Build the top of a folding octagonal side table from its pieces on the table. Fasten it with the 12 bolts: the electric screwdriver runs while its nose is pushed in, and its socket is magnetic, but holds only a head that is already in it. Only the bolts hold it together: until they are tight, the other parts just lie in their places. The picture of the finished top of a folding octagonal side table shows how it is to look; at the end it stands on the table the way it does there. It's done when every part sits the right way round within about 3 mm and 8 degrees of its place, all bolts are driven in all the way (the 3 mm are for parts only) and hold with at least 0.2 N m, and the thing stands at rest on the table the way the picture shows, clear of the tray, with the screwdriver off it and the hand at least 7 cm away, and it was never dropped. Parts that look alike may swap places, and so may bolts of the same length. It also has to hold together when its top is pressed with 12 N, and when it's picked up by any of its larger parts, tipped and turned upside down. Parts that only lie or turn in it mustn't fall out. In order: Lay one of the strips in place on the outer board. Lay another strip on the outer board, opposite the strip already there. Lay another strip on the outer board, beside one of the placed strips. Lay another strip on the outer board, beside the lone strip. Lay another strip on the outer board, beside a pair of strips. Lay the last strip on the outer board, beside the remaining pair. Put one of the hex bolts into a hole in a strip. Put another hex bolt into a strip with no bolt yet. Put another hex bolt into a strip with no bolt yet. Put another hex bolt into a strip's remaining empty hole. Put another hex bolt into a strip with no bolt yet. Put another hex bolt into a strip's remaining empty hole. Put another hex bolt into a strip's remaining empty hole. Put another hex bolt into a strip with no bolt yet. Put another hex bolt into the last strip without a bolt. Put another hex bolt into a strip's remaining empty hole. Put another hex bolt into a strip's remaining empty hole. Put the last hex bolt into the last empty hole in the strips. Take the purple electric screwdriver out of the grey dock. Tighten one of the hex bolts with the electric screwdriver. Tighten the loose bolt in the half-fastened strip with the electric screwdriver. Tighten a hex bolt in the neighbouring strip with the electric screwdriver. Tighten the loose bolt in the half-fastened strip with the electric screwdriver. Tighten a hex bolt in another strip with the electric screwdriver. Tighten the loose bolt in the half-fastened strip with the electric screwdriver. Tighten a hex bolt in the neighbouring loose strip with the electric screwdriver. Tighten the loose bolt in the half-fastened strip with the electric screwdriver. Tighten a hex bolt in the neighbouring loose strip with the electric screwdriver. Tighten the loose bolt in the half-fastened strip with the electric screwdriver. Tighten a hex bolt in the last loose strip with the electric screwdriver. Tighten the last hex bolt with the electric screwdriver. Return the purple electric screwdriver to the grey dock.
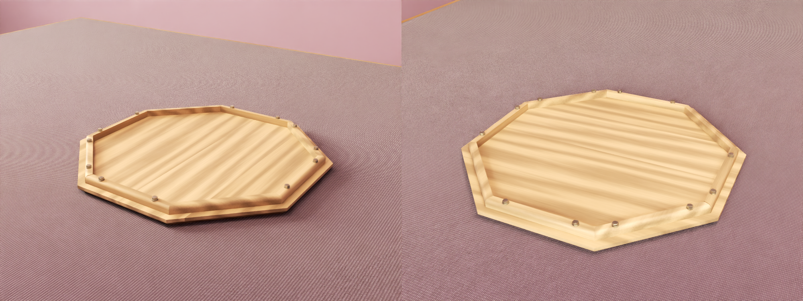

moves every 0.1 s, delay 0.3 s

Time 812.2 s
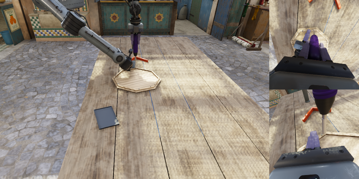C532 R496635553512545588599500486000e426547483 L505593551501600498600499507033e496493618

R499505499
R499503500
R499502500
R499503499
